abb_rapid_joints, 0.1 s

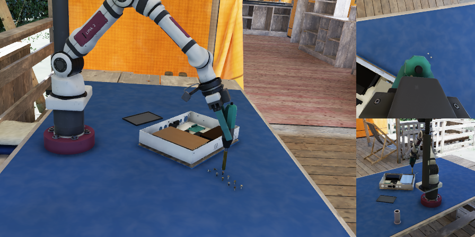R joints 19 36 93 -3 27 -12, 517 -173 142, 43 -13 -89, -28 -96 1, 34. Camera 283 -1167 557, 7 93 -35, 100 -5 8
MoveAbsJ [19.2,36.2,93.5,-3.5,27.0,-12.4], vmax, fine, tool0;
g_MoveTo 34.0;

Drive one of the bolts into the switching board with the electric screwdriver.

MoveAbsJ [19.2,36.5,93.8,-3.3,26.0,-12.0], vmax, fine, tool0;
g_MoveTo 0.5;
